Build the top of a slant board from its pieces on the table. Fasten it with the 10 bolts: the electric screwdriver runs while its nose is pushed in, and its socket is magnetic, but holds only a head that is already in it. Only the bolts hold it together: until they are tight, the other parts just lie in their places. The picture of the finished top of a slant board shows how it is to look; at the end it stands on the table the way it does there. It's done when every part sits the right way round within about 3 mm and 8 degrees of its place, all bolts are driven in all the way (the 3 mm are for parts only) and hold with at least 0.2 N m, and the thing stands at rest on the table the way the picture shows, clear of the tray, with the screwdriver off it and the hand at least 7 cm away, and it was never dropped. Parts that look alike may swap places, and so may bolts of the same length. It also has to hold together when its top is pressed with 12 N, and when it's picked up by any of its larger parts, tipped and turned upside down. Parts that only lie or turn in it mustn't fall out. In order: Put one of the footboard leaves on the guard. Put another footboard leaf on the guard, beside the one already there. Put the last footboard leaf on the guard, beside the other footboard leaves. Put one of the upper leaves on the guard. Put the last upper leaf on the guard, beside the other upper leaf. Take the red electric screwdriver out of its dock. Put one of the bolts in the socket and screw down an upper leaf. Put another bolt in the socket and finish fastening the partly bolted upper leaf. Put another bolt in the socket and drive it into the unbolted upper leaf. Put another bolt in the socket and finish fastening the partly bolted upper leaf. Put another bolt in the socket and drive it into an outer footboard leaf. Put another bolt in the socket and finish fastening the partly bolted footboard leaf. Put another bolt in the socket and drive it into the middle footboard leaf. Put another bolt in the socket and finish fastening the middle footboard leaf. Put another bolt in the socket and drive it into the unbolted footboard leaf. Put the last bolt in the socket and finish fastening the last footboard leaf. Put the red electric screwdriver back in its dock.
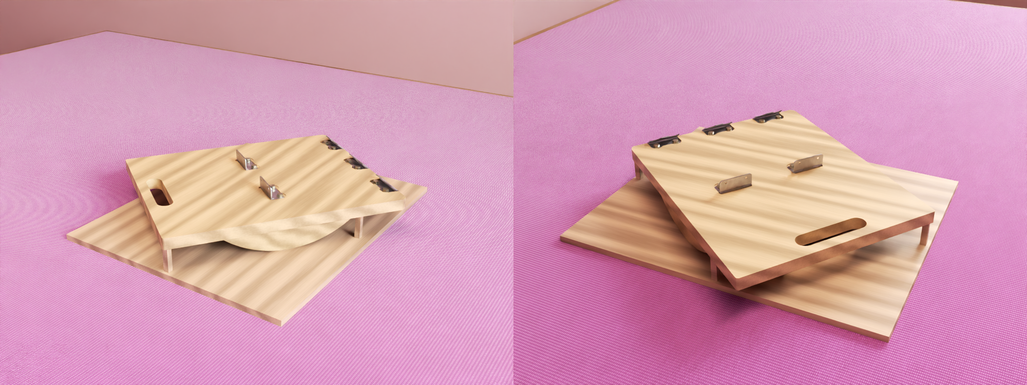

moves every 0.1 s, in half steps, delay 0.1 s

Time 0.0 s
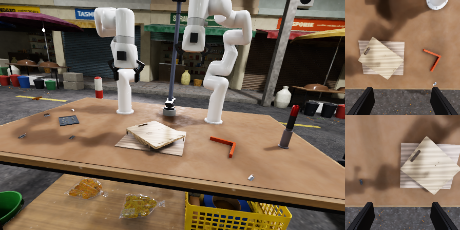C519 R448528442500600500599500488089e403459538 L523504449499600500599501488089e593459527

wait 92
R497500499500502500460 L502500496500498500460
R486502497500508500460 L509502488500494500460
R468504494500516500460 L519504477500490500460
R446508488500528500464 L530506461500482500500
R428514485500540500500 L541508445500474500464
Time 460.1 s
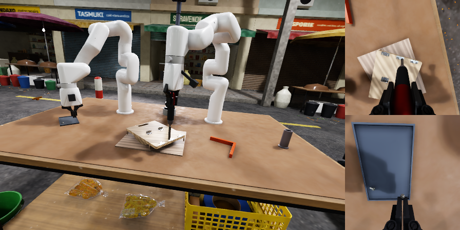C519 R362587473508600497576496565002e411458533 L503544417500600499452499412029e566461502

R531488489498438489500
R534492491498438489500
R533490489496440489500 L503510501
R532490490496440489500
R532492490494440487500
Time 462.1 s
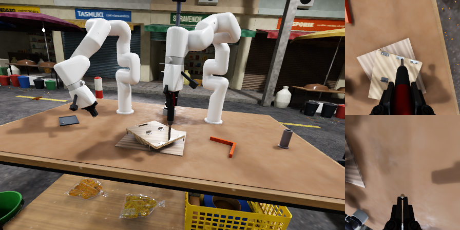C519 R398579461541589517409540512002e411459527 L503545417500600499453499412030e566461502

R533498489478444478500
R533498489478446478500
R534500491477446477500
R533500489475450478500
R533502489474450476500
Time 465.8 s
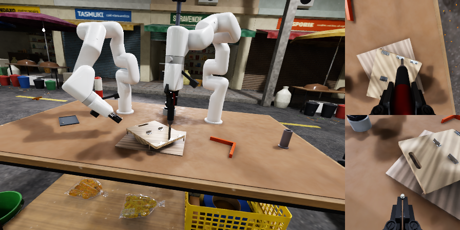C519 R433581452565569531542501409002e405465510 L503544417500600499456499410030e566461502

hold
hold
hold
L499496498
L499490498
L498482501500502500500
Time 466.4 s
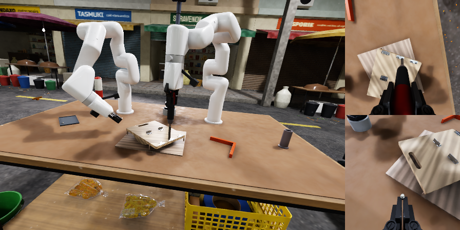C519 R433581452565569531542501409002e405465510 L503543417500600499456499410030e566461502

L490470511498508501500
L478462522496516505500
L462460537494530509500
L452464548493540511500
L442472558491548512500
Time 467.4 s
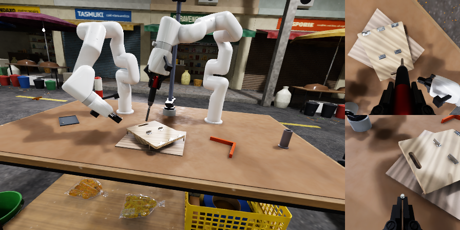C519 R433581452565569531542501409002e405465510 L481530439481598490415479452030e573458514

L434496568480550510500
L434502565478550511500
L439508558480544510500
L447514548481538507500
L458520535486528504500
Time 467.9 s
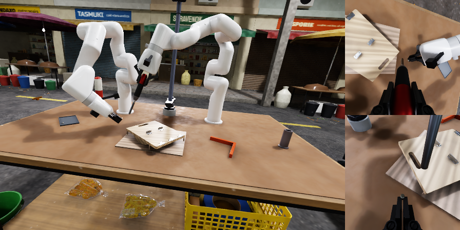C519 R433581452565569531542501409002e405465510 L462530458465592484406465506030e575458518

L470520520490516503500
L484516505495506503500
L491512501
hold
L499498498
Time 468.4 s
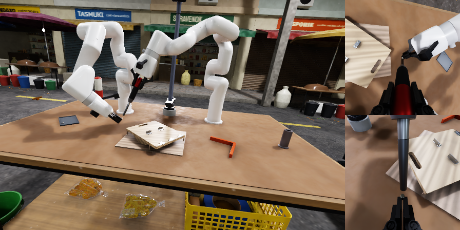C519 R433581452565569531542501409002e405465510 L456535462461590482408464518030e572458517

hold
hold
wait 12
L498500501
L496508500
L493512500
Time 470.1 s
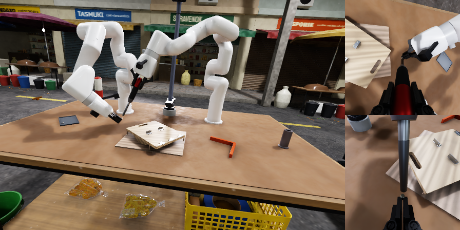C519 R433581452565569531542501409002e405465510 L456535462461590482408464518030e572458516

L495512499
L496506498
L497504499
L497502499
L498502501
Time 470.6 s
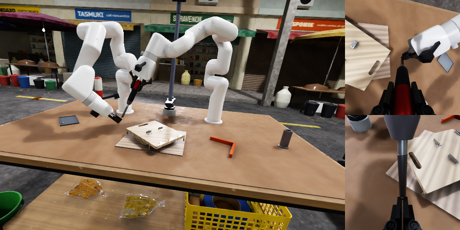C519 R433581452565569531542501409002e405465510 L454538462461590482408464518030e570459515

L500502500502492503500
L500502500510472505500
L500500500518456510500
L499500498521452511500
L502500499521452511500
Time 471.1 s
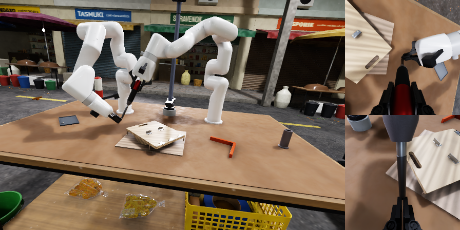C519 R433581452565569530542501409002e405465510 L454538462461590482409459492030e570459515

L500500500520450509500
L500498500518450510500
L500498500521450511500
L502498499521452511500
L500498500520452509500
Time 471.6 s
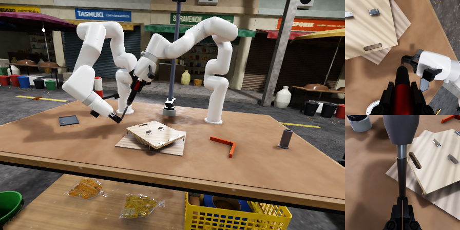C519 R433581452565569531542501409002e405465510 L455539462461590481428458445030e570459515

L498498501520450509500
L500498500520450509500
L500498500517460509500
L500500500
L500500500500498500500
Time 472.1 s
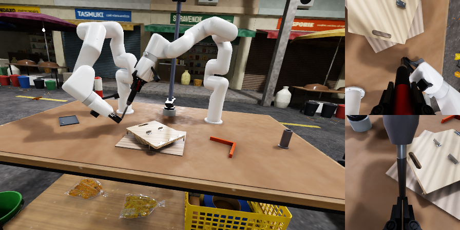C519 R433581452565569531542500409002e405465510 L454539462462590481461465415030e570459515

R500498500
hold
hold
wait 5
R500500500500500500514
R500500500500500500505
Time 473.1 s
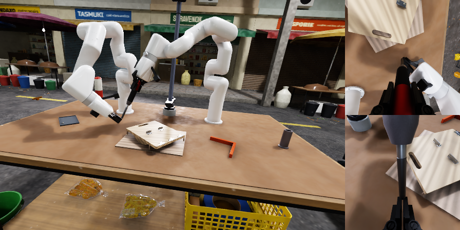C519 R433581452565569530542500409002e405465510 L454539462462590481460465415030e570459515

hold
hold
hold
hold
L500496500
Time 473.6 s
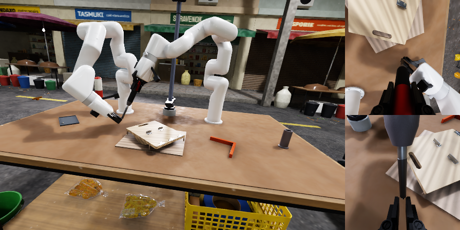C519 R433581452565569530542500409011e405465510 L454539462462591481460465415030e570459515

R495496499 L505492497
R488490496501502502500 L512486493500502500500
R474484495507510508500 L524478478502500496500
R463482497513518513500 L536474462505500492500
R454484502520526518500 L551472441506500487500
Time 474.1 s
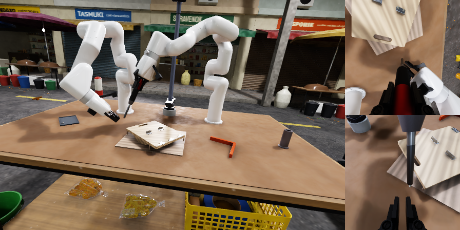C519 R429578451564571530537505407011e405464511 L458536459464592482459467415030e571458516

R451486504526534524500 L563480427509500483500
R445492510529542529500 L569484414509498483500
R446494511529546532500 L568490412510498482500
R447498513529546529500 L566494411509500480500
R445498510528548530500 L567498410509500480500
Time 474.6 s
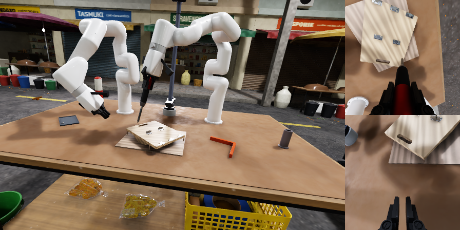C519 R415576453556579526497534406011e407462517 L475532438479597490455481413030e570459512

R446502511526548528500 L568502412508500481500
R445500510525550529500 L568508412508498481500
R444500512522550529500 L558516425509498483500
R446502511521552527500 L547522439508500486500
R446506511520554525500 L532524457504500491500
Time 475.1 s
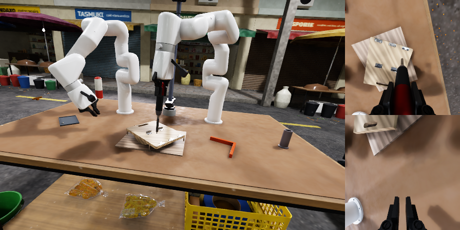C519 R400576457546586522446546430011e409460522 L492534415496600498453496412030e563463499

R448504510520552525500 L521524473501500495500
R443504511518554526500 L509522488
R446506511517554525500 L501516495
R446510511514556524500
R448510510514556524500 L499502503
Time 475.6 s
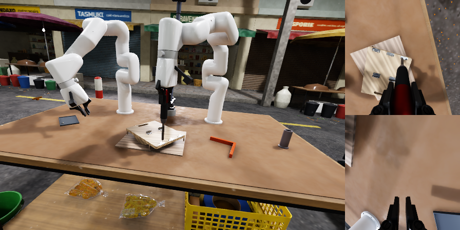C519 R385578460535592517411538477011e409459525 L496540409500600499453499412030e561465494

R448510510512556523500
R443512511511558522500
R446514511508558521500
R446514511508560521500
R448514510508560521500
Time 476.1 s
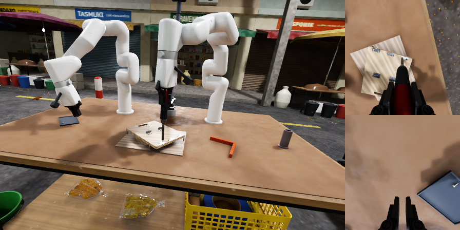C519 R371581463524597511407519531011e408459526 L496540410500600499453499412030e561465494

R448516510505560520500
R449516512502558520500
R451518511501558518500
R452522510500556516500
R460526508498548513500
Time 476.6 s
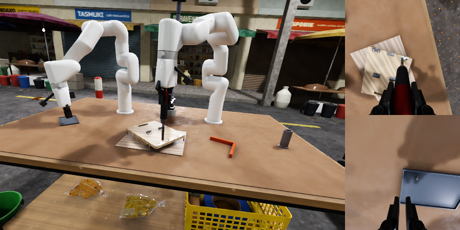C519 R356586466511599505436503577011e406460526 L496540410500600499453499412030e561465494

R469526507497534511500
R480526505500522507500
R491522501500512504500
R497514499
R500506500
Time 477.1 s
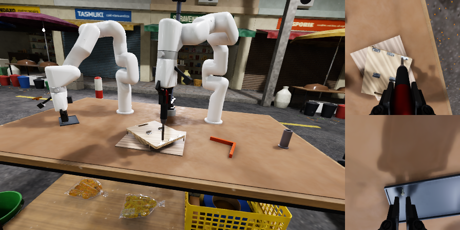C519 R350592467505600503457500590011e402461522 L496540410500600499453499412030e561465494

hold
hold
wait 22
R500502500
R502506499500504500500 L500502500
R502512499500506500500 L500506500
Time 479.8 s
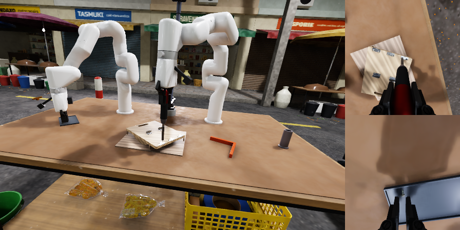C519 R350593467505600503457500590011e402461521 L496540410500600499453499412030e561465494

R500512500500504500500
R500508500 L500502500
L500500500
R500502500500500500489 L500504500
L500504500
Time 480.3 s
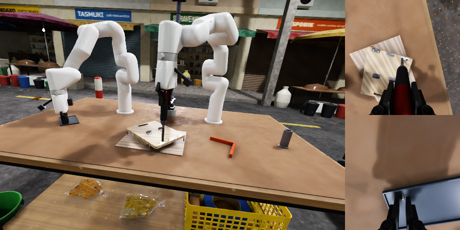C519 R351595467505600502459500591011e401462520 L496542410500600499453499412030e561465494

L500504500
R501496502500504500500 L500506500
R501494502500510500500 L501510502
R500494500498526501500
R499496498498542501500
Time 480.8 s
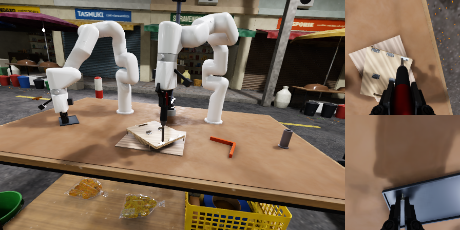C519 R351594468505600502465500594006e401462520 L496543410500600499453499412030e560465494

R499496498500550500500
R499498498500552500500
R499500498500554500500
R500500500500554500500
R502500499500554500500
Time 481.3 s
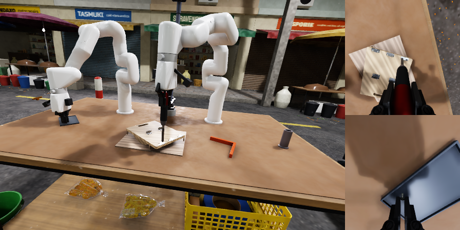C519 R350594467506600499508500600006e402462521 L496542410500600499453499412030e561465494

R500500500500554500500
R500500500500552500500
R502502499499544498500
R500506500500528500500
R499508503500514500500
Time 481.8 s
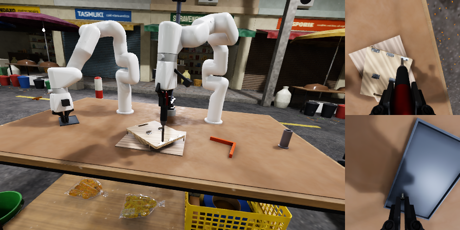C519 R351594467505600496556500583006e403461521 L496542410500600499453499412030e561465494

hold
R500500500500502500514
R500500500500500500504
hold
hold
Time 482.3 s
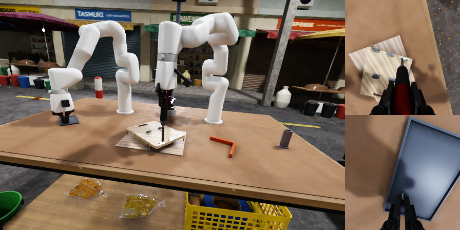C519 R351595467505600496559500581011e403462520 L496542410500600499453499412030e561465494

hold
R500496500
R500492500
R497490499500496500500
R498490501500492500500
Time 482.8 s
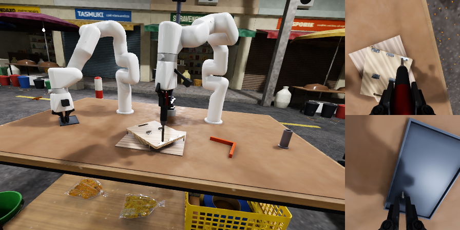C519 R351594467505600496559500581010e403461521 L496542410500600499453499412030e561465494

R498490501499480503503
R498490501500468504500
R498492501502456503500
R497494502502444503495
R498498504503438505500
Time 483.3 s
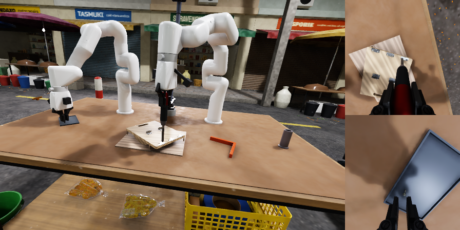C519 R350591468503600498533501595013e404461523 L496542410500600499453499412030e561465494

R497500502503440505500
R497500502502438503505
R495500503502440503500
R497500502505440504500
R497500502505440504500
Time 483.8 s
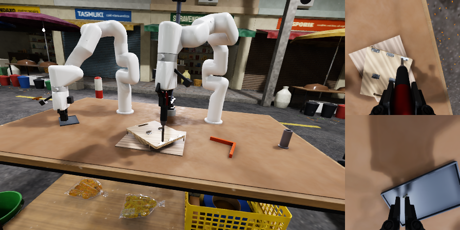C519 R349591468499600501475499597008e404461523 L496542410500600499453499412030e561465494

R495500503504440502500
R496500505505440501500
R497500502507440503500
R497498502507440503500
R498500504507440500500
